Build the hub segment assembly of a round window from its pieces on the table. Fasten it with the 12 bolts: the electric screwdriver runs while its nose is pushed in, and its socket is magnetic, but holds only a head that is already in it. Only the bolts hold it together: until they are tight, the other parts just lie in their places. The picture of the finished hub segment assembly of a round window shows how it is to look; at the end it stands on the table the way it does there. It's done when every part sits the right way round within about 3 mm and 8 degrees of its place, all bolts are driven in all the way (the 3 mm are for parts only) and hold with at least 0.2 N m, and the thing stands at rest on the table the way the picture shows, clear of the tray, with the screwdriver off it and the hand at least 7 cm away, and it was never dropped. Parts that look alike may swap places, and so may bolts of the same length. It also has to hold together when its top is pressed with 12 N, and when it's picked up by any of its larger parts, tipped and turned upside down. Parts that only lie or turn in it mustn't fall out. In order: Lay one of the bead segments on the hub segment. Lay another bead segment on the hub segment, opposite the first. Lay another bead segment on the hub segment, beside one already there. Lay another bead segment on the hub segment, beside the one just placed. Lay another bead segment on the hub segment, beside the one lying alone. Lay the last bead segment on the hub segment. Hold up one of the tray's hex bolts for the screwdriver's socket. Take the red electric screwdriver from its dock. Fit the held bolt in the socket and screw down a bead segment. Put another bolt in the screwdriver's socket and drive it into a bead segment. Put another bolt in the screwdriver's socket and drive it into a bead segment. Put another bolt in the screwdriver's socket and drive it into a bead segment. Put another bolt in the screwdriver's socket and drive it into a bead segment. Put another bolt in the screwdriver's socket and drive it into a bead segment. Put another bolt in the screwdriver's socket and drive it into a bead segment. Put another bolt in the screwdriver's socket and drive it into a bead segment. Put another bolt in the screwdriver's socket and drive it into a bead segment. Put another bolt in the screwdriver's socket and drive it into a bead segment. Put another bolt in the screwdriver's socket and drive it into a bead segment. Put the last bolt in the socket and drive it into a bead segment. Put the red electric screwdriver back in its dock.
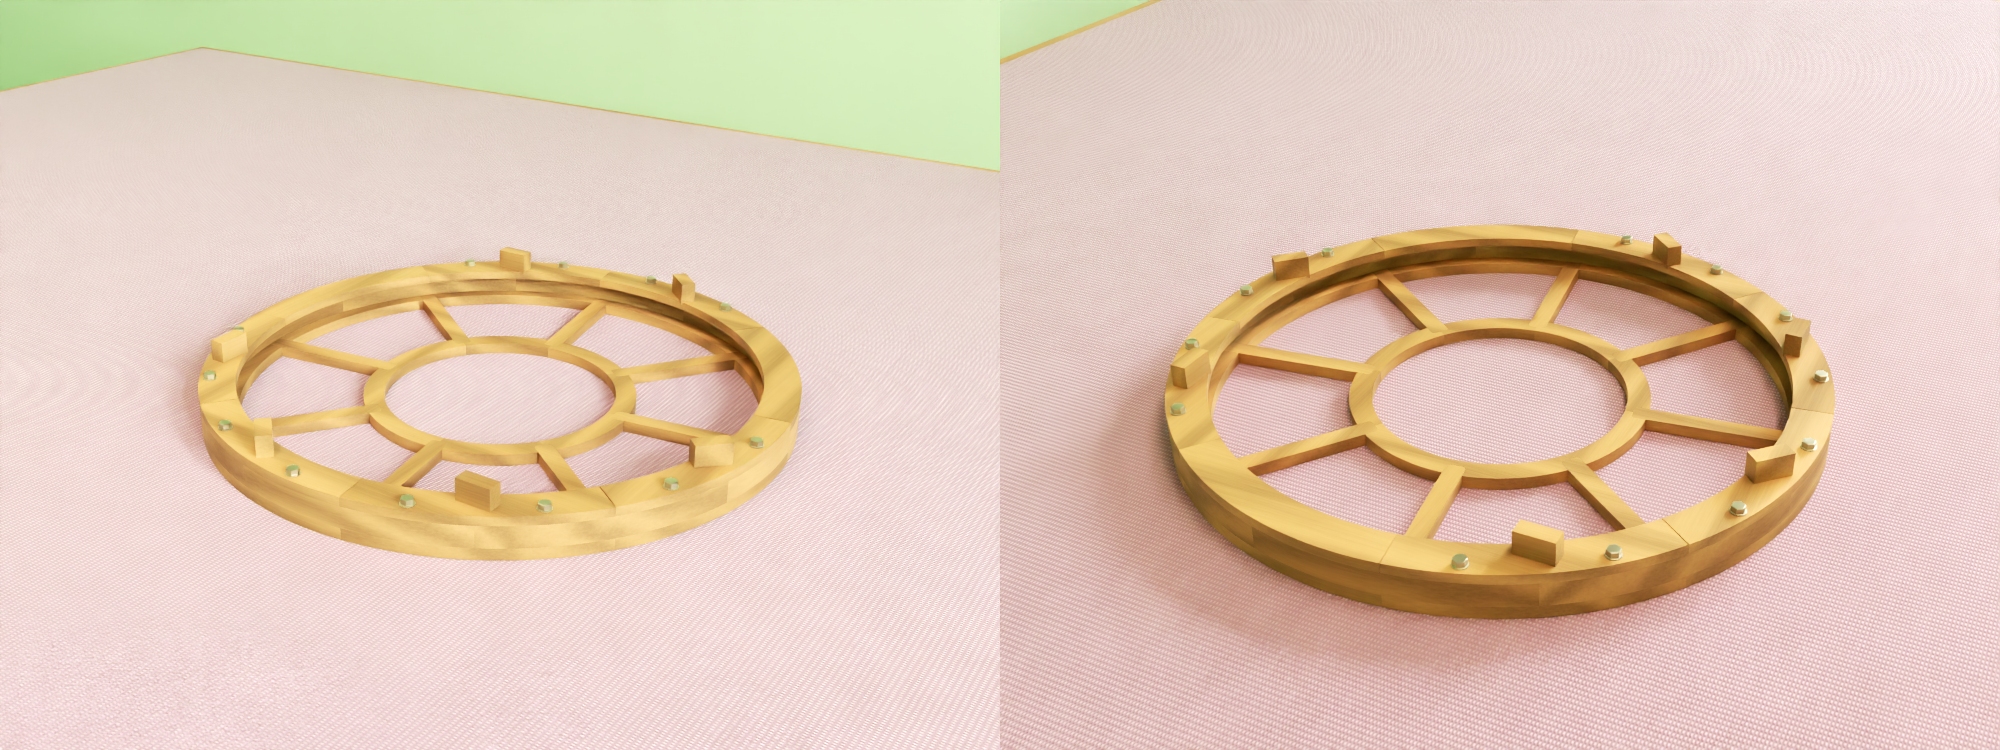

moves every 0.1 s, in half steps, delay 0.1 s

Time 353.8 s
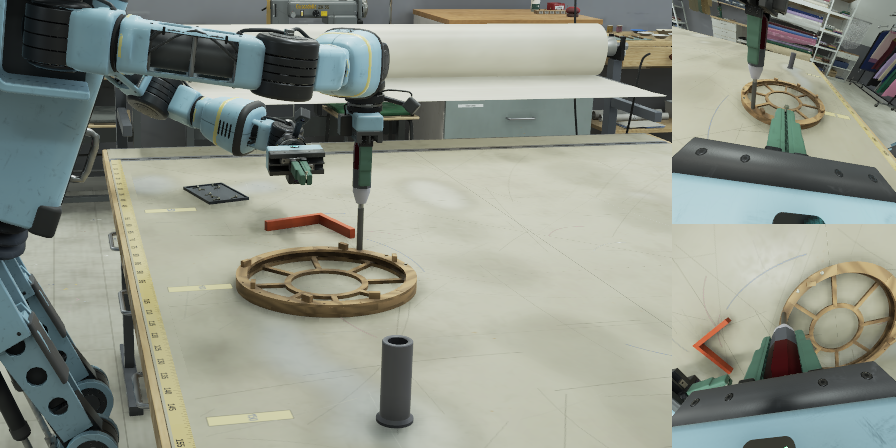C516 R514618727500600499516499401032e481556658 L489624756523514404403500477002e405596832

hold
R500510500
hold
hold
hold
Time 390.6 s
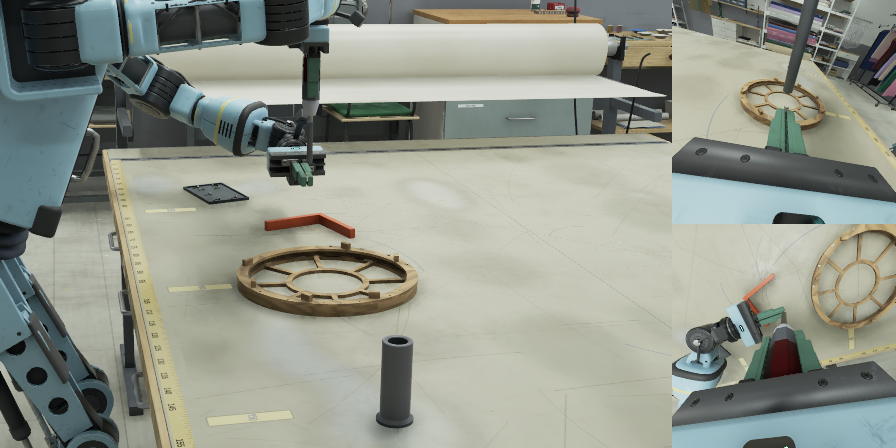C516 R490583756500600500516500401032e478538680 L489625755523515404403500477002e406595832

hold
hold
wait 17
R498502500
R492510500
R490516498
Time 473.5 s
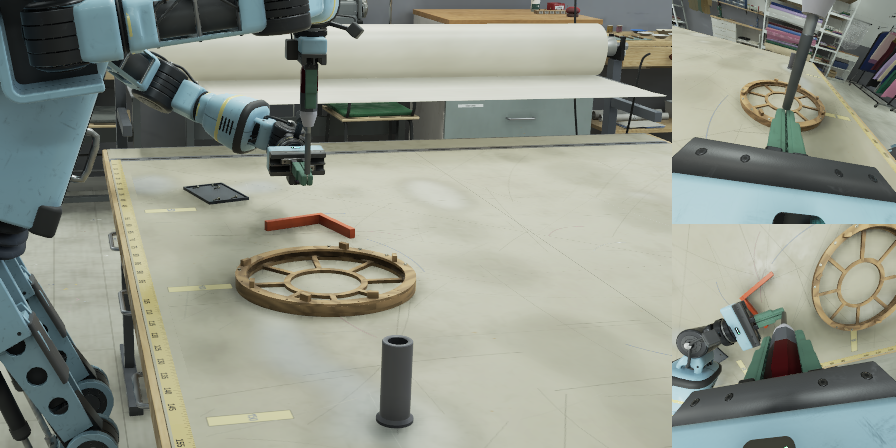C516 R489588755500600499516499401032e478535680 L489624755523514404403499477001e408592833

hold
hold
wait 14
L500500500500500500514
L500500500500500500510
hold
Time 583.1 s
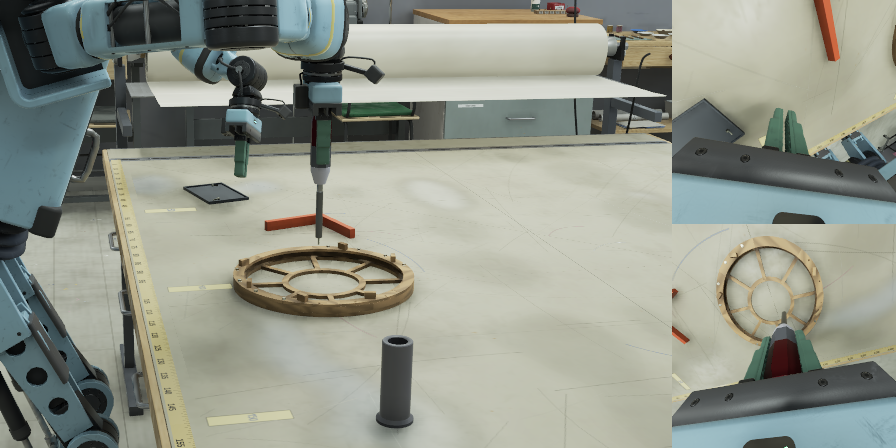C516 R496599680500600500516500401032e468533611 L451636808496593464484464408005e389556857

R510512404 L451522564542444510500
R508528410 L447534562538446508500
R507532428 L454534556534454503500
R504538454 L464538543524468501500
R503538476 L477538527514480499500
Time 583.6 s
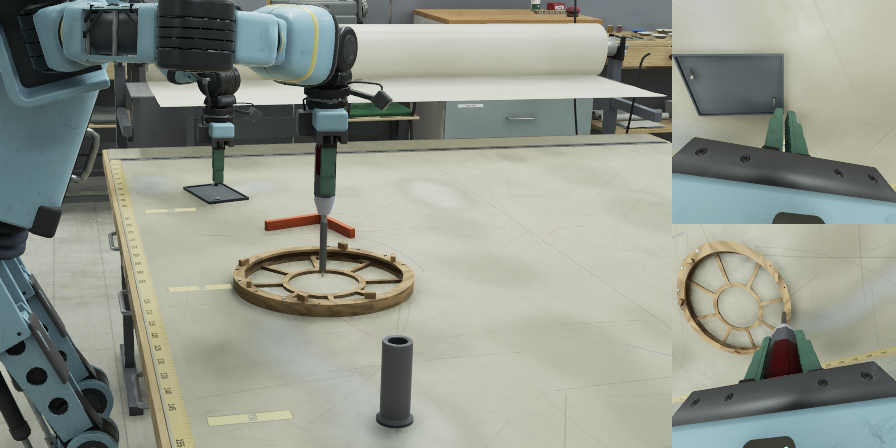C516 R497605657500600500516500401032e456538595 L438644824499600496530497405005e379554859

R500528490 L489532514
R500516498 L498520504
L502508500
hold
hold
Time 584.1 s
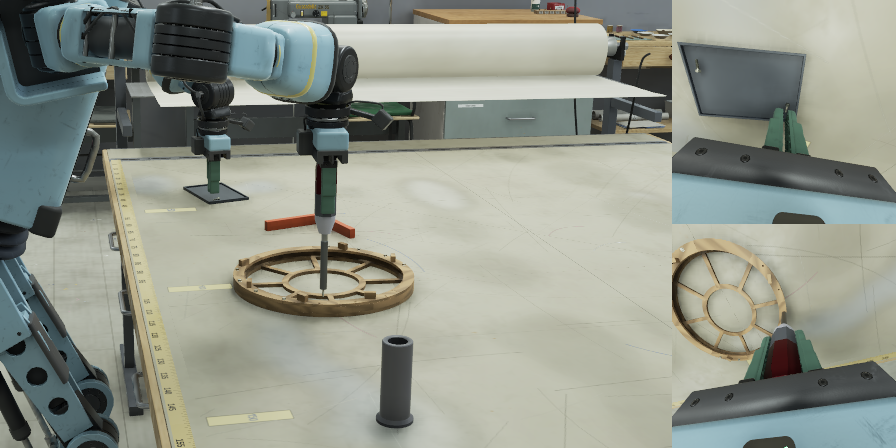C516 R498611655500600500516500401032e455541593 L437649827500600500536501407005e379556859

hold
hold
hold
hold
hold
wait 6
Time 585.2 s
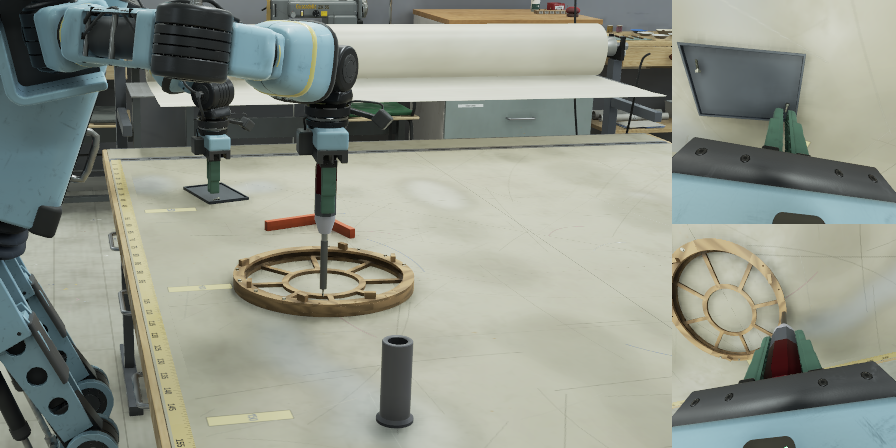C516 R498611656500600500516500401032e455541593 L437649827500600500536500407005e379556859

hold
hold
hold
hold
hold
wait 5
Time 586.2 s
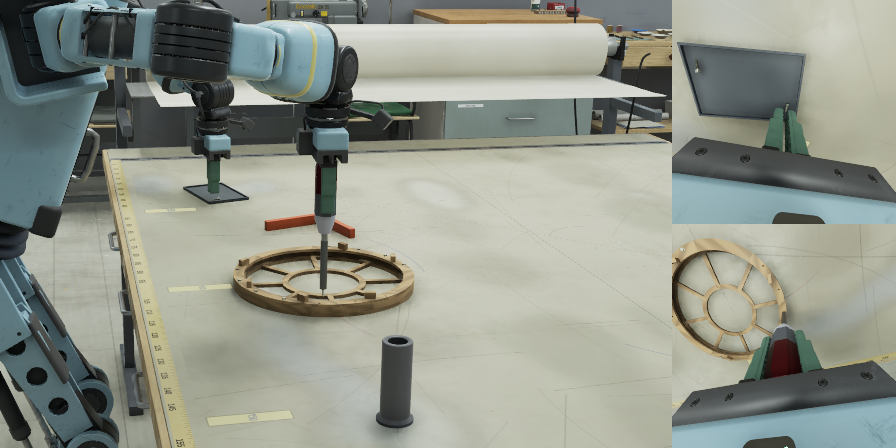C516 R498611656500600500516500401032e455541593 L437649827500600500536500407005e379556859

hold
hold
hold
hold
hold
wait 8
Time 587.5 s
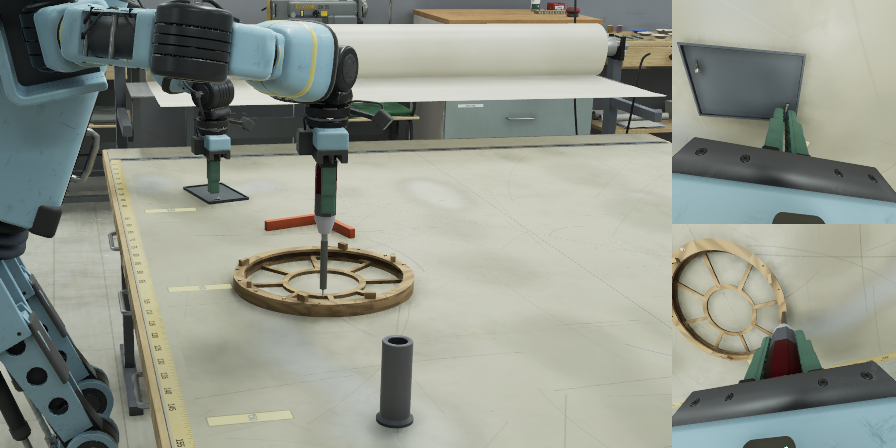C516 R498611656500600500516500401032e455541593 L437649827500600500536500407005e379556859

hold
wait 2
R498500500 L500500500502500500504
R494506500 L500500500504498502500
R492510498 L500502500510496506500
R494508498 L498502500518494511500
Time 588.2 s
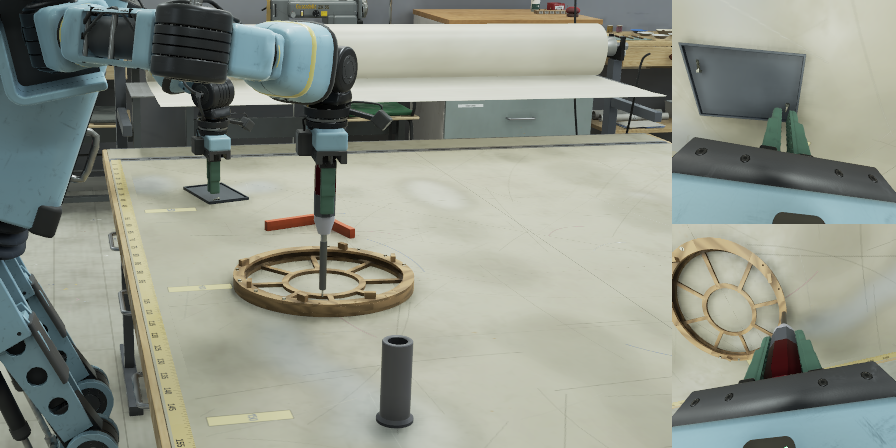C516 R497611656500600500516500401032e454541593 L437649827499600502536502407009e379556859

R498506500 L498502498523492513500
R498504502 L498500500527490513500e557504486
R498502502 L498500500529490513500
L498496500527490513500
R500500500 L498498500526490511500
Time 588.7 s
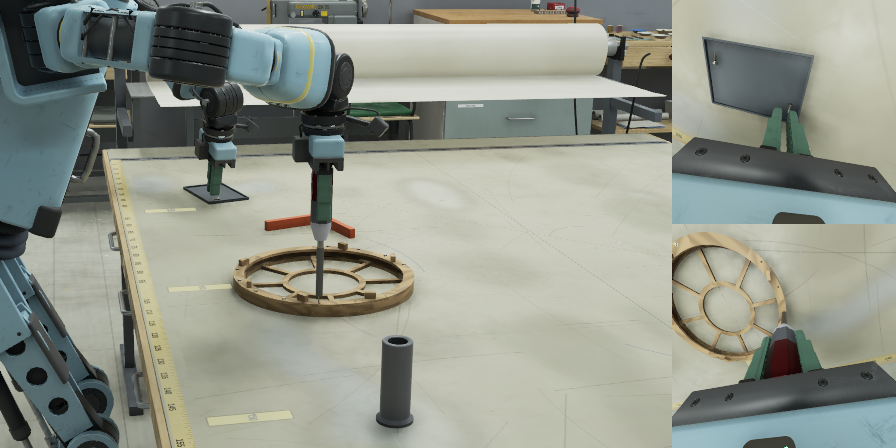C516 R496614655500600500516500401032e454542593 L436650827487597522542526413009e391558856

L498498500522492509500
L498500498516496507500
L500500498510498504500
R500498498 L500502498506498502500
R498500498 L500508498
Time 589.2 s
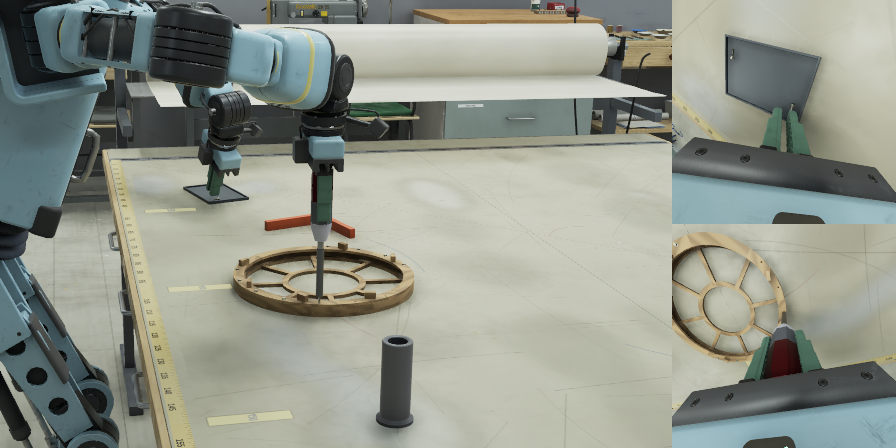C516 R496614655500600500516500401032e454542593 L436649826479590538544543421009e401560852

R498500500 L500514498
L500514500
R500498502 L500510500
L502506498498500500500
R502498500 L502504496492500496500
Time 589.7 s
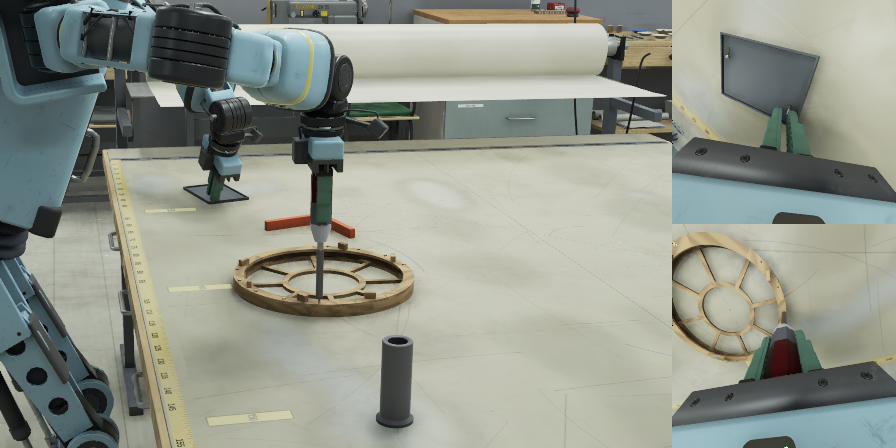C516 R496614655500600500516500401032e454542593 L436652826478590539544544422009e402562851

R500500500 L502502498480500489500
L500502498471500483500
R498500500 L500504498467500481500
L500506498467500481500
L500506498469500483500
